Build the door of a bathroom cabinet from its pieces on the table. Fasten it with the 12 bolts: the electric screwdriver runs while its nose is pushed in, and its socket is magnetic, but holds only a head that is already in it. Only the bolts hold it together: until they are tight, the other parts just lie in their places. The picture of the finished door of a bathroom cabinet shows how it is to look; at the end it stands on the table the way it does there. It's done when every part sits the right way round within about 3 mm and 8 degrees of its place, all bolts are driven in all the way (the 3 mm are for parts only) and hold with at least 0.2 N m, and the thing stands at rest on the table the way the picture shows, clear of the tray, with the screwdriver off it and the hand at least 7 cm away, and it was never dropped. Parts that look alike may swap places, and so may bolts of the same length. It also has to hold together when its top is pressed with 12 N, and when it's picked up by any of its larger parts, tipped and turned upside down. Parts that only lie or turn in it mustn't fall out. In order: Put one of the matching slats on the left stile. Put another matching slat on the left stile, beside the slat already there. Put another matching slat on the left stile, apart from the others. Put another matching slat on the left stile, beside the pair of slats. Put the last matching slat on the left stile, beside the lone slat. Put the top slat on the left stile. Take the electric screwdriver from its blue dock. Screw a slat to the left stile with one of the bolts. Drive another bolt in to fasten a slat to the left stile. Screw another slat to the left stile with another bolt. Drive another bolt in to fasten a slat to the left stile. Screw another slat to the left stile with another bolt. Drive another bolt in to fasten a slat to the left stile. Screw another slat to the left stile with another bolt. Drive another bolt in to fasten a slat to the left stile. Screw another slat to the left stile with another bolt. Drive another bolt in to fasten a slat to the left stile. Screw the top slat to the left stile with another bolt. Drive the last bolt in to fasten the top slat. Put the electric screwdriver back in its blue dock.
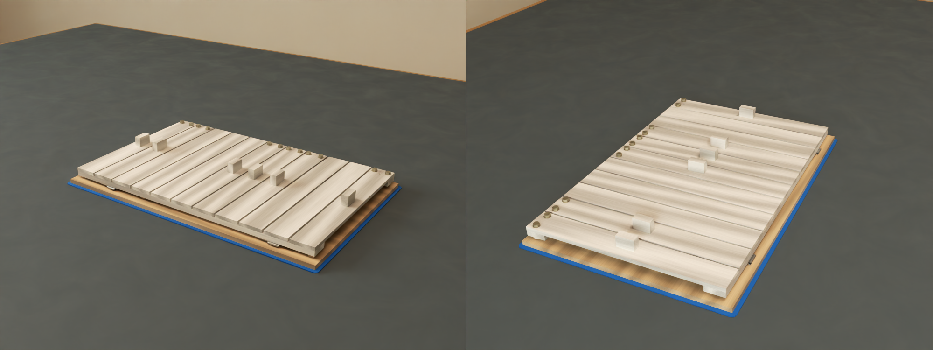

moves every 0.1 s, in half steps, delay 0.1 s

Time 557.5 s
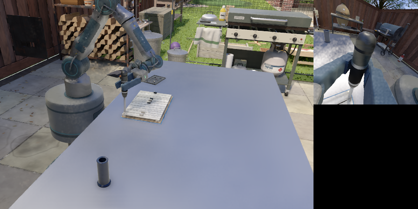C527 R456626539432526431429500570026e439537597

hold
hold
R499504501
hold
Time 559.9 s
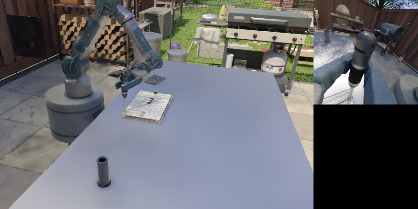C527 R456626540432526431429501570026e440537597

hold
R499504499
hold
hold
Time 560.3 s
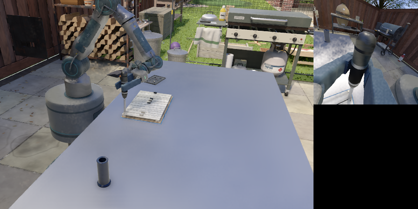C527 R456627539432526431429501570026e440537597

hold
hold
R499504499
hold
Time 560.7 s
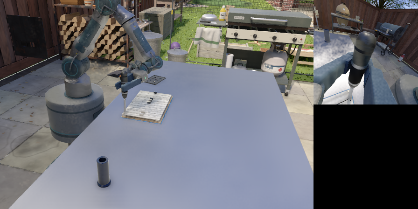C527 R456627539432526431429501570026e440537597

hold
hold
hold
hold
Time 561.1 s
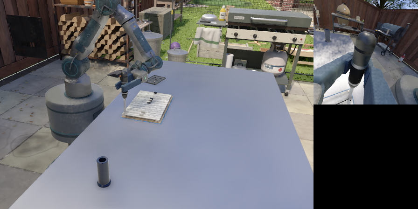C527 R456627539433526431428500570026e440537597

hold
hold
hold
hold
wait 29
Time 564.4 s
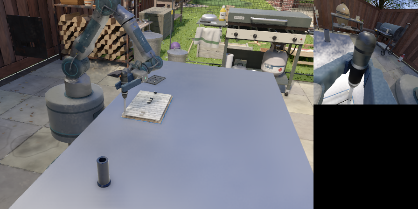C527 R456627539432526431429500570026e440537597

hold
hold
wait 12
R499502501
R499496501
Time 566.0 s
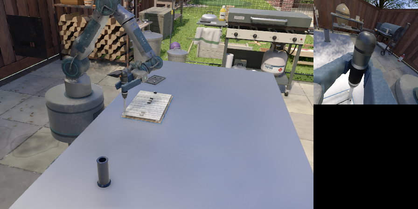C527 R456627539432526431429500570026e440537597

R499492501
R497490500
R499488501
R497482500
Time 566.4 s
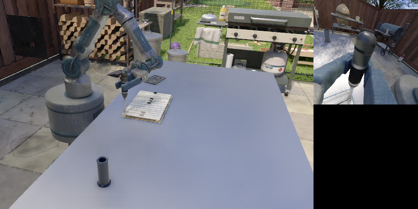C527 R456626539432526431429500570026e439537597

R497480500
R499478501
R500476503
R499478501501496499500
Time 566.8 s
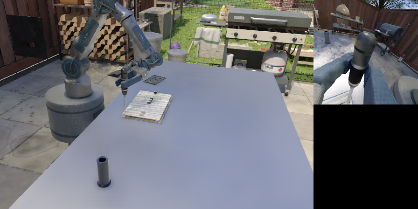C527 R456622539432526431429500570026e437536597

R500482503506492497500
R504484513511486494500
R513488529519480494500
R524494548522476492500
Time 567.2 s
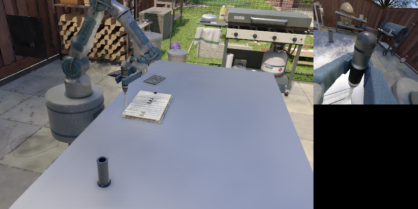C527 R457619541438532428424498565026e432533599

R534500563524474492500
R541504574524474493500
R544508576523476495500
R545510580523478497500
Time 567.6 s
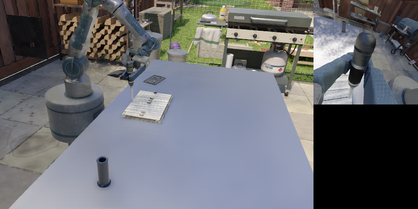C527 R464619554454546425413492549026e423528606

R543510581522478496500
R543510586523478497500
R545512588521478499500
R551516587521480500500
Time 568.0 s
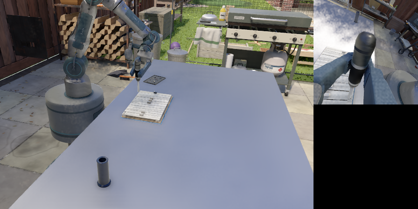C527 R474622571467558426406487532026e420528611

R552516587521480501500
R555512590521480501500
R556512595521478502500
R558516595522478501500
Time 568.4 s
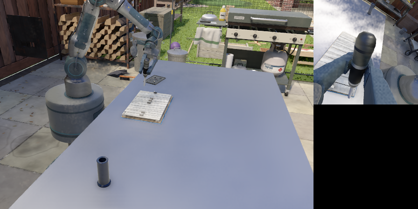C527 R485625590476568430403483516026e423529616

R556522593522480502500
R555522591522480505500
R554522591520478506500
R555522589520478504500
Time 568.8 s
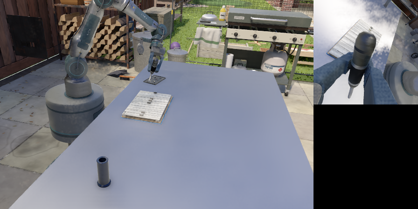C527 R497630609484577438402478498026e428532622

R557524590522478505500
R558530588522478506500
R559536585521478509500
R558540582521478510500
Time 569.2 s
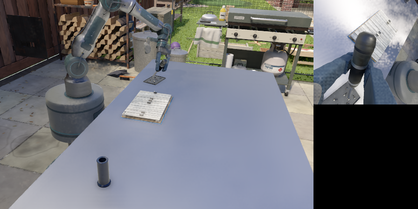C527 R508636628489584447405475480026e436537628

R557542574521478509500
R547542558519480507500
R534540540515484507500
R519530519509490503500
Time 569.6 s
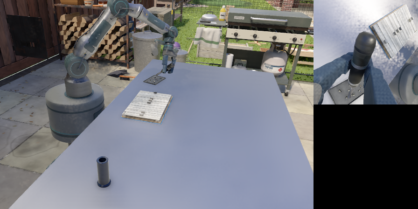C527 R519645642490589456412472463026e446545634

R509520505
R501508498502498501500
hold
hold
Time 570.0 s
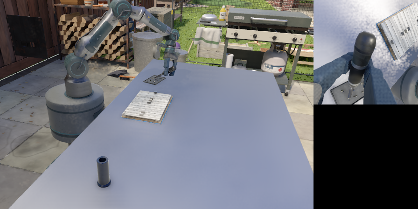C527 R521649643490590458413471459026e450548636

hold
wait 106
R500496504503496499500
R503500510503490499500
R502502512500490500500
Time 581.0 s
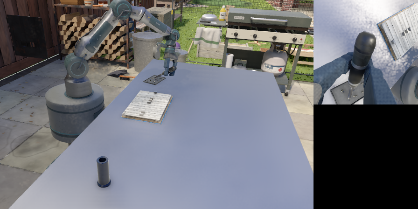C527 R521649644491590458414472457026e450548636

R499506508
R495504506
R494502504503500499500
R494500504
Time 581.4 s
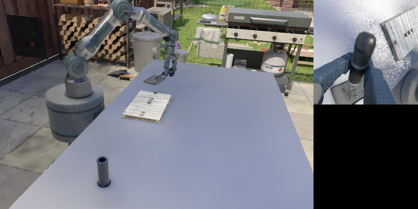C527 R521651646492590457416471454026e450549637

R494498504
R491496509
R490496513
R487496514
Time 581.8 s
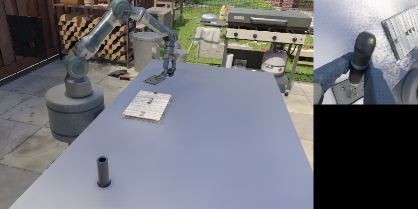C527 R520651647492590458416472454026e449549638

R487496514
R488494512
R489494510
R486494502500506500500
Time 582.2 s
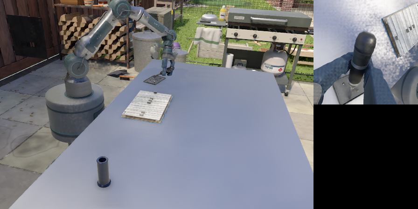C527 R518651650493590458416472454026e448548639

R475494493500518500500
R464494486500528500500
R455494482502534501500
R453494484502534501500
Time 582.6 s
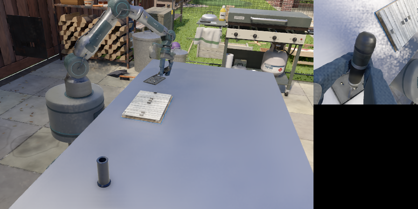C527 R513651649487590459410472467026e447547638

R452496485500536500500
R455496491500536500500
R454498494500536500500
R466498502502528500500
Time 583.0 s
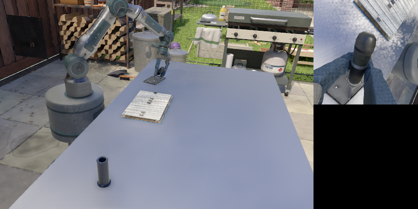C527 R504651646477590464405472490026e445544635

R486498510
R501498516
R507498514
R507496512500500500500
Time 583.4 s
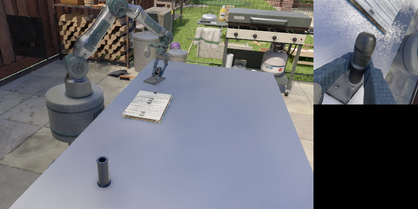C527 R501652649473590467404471499026e445544635

R505496510
R503496510
R502496508
R502496506
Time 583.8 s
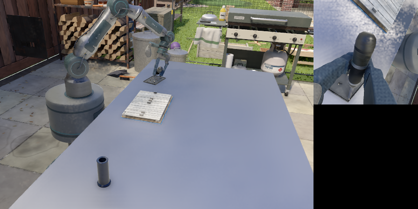C527 R503652651473590466404471499026e446545636

R500496504
R500494500
R500494496500500498500
R500492492
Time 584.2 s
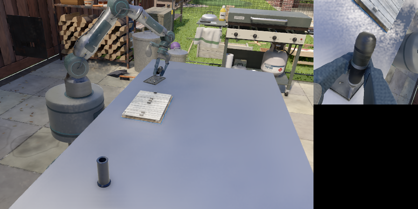C527 R503651651473590466404471499026e446546637

R499488490
R500488492
hold
hold
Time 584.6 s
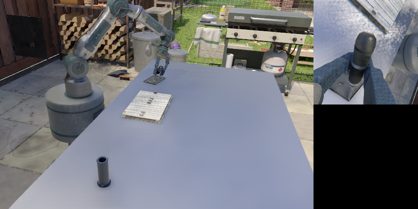C527 R503650650474590466404472499026e446545636

R498496498
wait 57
R500496500502498498500
R502498498503494490500
R504498498503488482500
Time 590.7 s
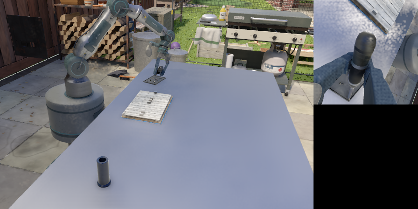C527 R504650650475591467404473498026e446545636

R506498498505484478500
R506500500506484478500
R508502500507484476500
R508502501506484476500
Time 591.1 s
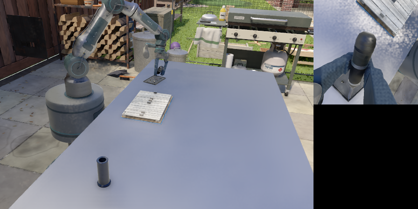C527 R505651650492594468402487487026e440540634

R508500501505484474500
R508498501506484475500
R508498502507482477500
R506498501505486481500
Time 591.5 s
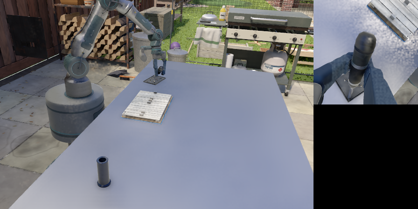C527 R507652650512595471403505476026e433536632

R499500502503492488500
R497500503
R496500505
R496498505501502503500
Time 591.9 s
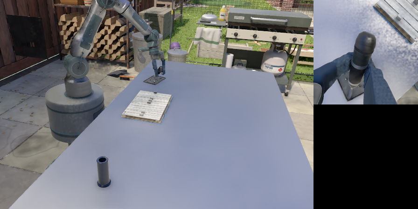C527 R508653651520594474405512471026e429534631

R493496502499506508500
R494496500497510514500
R494496500497512518500
R492494500495512517500
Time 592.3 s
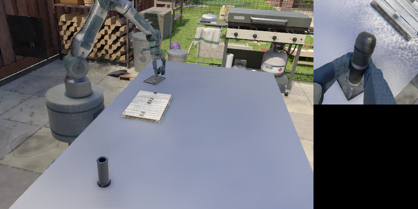C527 R507653651512595472403505475026e431535632

R492492500495512519500
R490492500494514519500
R490492500494514521500
R490492500495514521500
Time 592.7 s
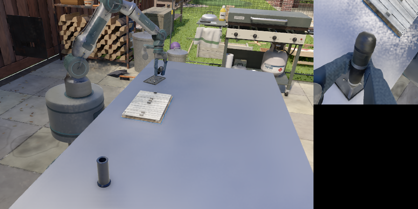C527 R506653652496595468402491484026e437539634

R492492501495516524500
R492492501496516524500
R490490502495518526500
R488490502494518526500
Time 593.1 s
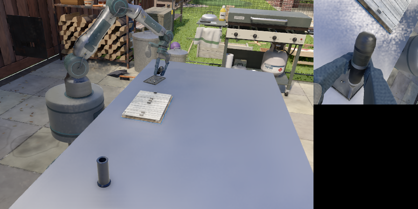C527 R504652652477591466404474496026e445544637

R488490503493520528500
R488490501493520531500
R490488501494520531500
R492488503495518527500
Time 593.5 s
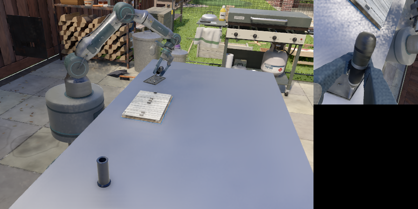C527 R502650652453582467412454511026e454553638

R495490503
R494492502
R494490502500500500500
R494490502
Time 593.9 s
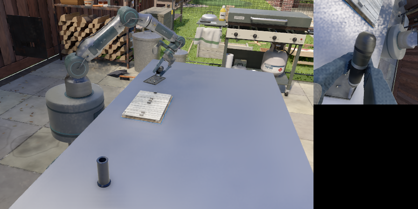C527 R501649653444576468417447518026e459558639

R496490501
R496490501
R498490501
R500492500
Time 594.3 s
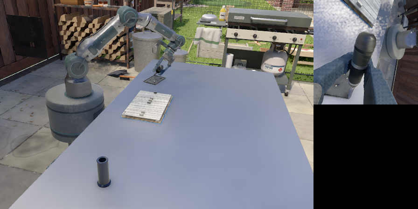C527 R501647653444576468418446517026e459558639

R499490496
R500488492
R499482488
R501478487
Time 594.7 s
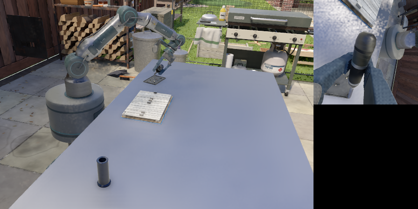C527 R501646653444576468418446517026e458557639

R501474489
R502476491
hold
hold
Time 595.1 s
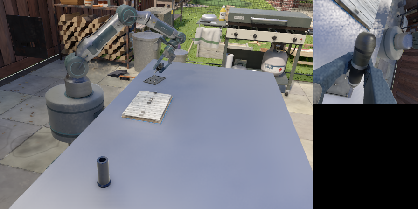C527 R502642651444576468418446517026e458556637

hold
hold
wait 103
R501498498502496493500
R503504497504490484500
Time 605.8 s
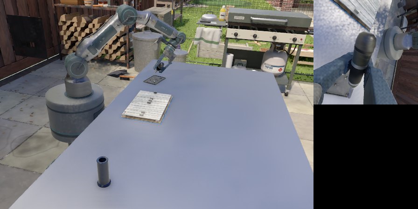C527 R502642651444576468418446517026e458556637

R503508497506484476500
R505512497507480471500
R507514496508480470500
R510514498507480470500
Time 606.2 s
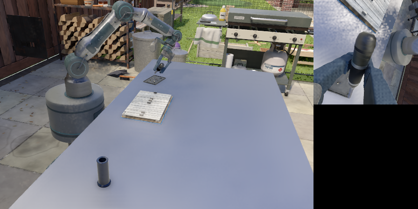C527 R503645650458584466410458507026e452550637

R508512499509480471500
R508510499508480471500
R508508500507480472500
R510508502507480472500
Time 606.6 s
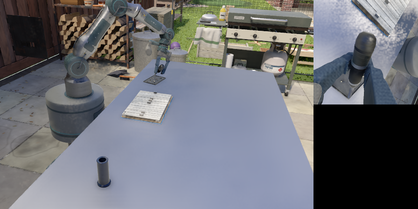C527 R505648650481592466403477492026e443543635

R512508501508478471500
R512508501508478471500
R510508502509480471500
R508508502509480471500
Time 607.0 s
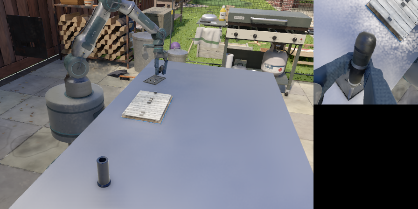C527 R508651650505595469403498477026e435537633

R504504501506486479500
R499500504
R497500507
R498500506
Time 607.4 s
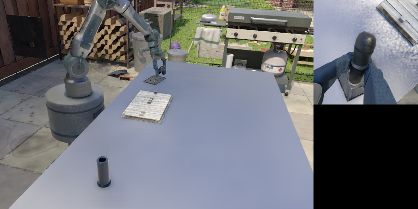C527 R509653651521594474406512467026e430534631

R495498502500502504500
R492496499498506512500
R492496499496510516500
R492494499496512518500
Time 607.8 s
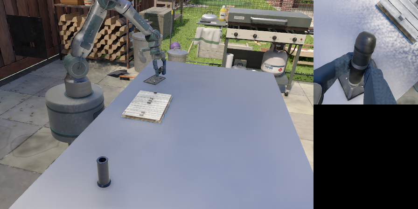C527 R509653652517595473405509469026e431535632

R492494500494512519500
R492492500495512519500
R490494500495514519500
R488492499493516521500
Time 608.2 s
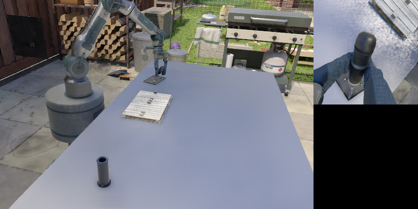C527 R508653652502595469403495477026e437539634

R490492500494516523500
R492492501493516523500
R490492501494516523500
R490492501492518524500
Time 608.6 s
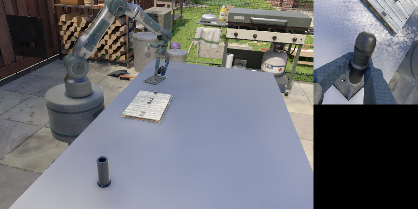C527 R506652652483592466403478488026e444544637

R490492502491520526500
R490490502490520528500
R490490503490522529500
R490490503491522529500
